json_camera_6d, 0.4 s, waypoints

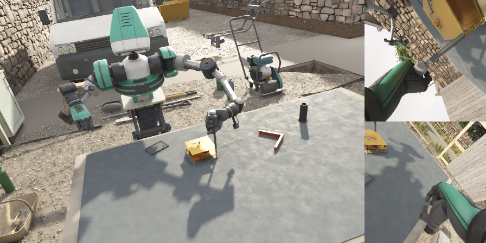R -437 44 1250, 14 87 48, 58 32 -75, 3, tips 17 34 106, 18 60 108, 7 43 74, -10 40 66, -21 39 59. L 130 42 1161, -25 52 -82, 95 -5 -32, 0, tips 35 -65 102, 20 -38 68, 5 -37 68, -9 -32 64, -22 -31 61. Base. Camera 1563, -14 -87 -47
{"right": {"position": [-0.437, 0.044, 1.250], "rotation": [0.802, -0.384, 0.457, 0.580, 0.319, -0.750], "gripper": 0.003, "thumb": [0.017, 0.034, 0.106], "index": [0.018, 0.060, 0.108], "middle": [0.007, 0.043, 0.074], "ring": [-0.010, 0.040, 0.066], "little": [-0.021, 0.039, 0.059]}, "left": {"position": [0.130, 0.042, 1.161], "rotation": [0.208, 0.853, 0.480, 0.946, -0.051, -0.319], "gripper": 0.000, "thumb": [0.035, -0.065, 0.102], "index": [0.020, -0.038, 0.068], "middle": [0.005, -0.037, 0.068], "ring": [-0.009, -0.032, 0.064], "little": [-0.022, -0.031, 0.061]}, "base": [0.000, 0.000, 0.000]}

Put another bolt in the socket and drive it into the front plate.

{"right": {"position": [-0.438, 0.043, 1.250], "rotation": [0.802, -0.384, 0.457, 0.580, 0.318, -0.750], "gripper": 0.003, "thumb": [0.018, 0.034, 0.106], "index": [0.018, 0.060, 0.108], "middle": [0.007, 0.043, 0.074], "ring": [-0.010, 0.040, 0.066], "little": [-0.021, 0.039, 0.059]}, "left": {"position": [0.127, 0.029, 1.155], "rotation": [0.205, 0.853, 0.479, 0.947, -0.049, -0.319], "gripper": 0.000, "thumb": [0.034, -0.069, 0.100], "index": [0.021, -0.044, 0.056], "middle": [0.006, -0.044, 0.057], "ring": [-0.010, -0.042, 0.055], "little": [-0.023, -0.042, 0.048]}, "base": [0.000, 0.000, 0.000]}
